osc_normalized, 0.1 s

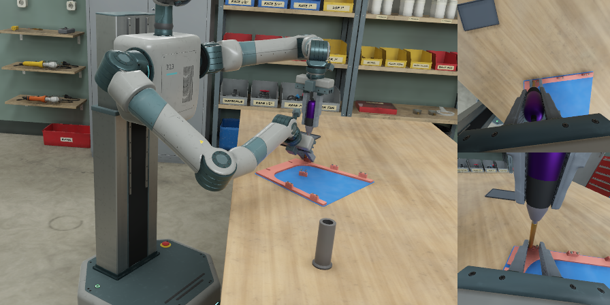R 494 313 28, 5 79 -61, 100 -6 0, 28. L 486 315 159, -1 1 -100, 100 -6 -1, 34. Base. Camera 1167 -1331 632, -50 80 -33, 84 54 6

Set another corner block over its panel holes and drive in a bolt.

[0.000, 0.000, 0.000, 0.000, 0.000, 0.000, 0.99, 0.000, 0.000, 0.000, 0.000, 0.000, 0.000, 1.00, 0.000, 0.000, 0.000]
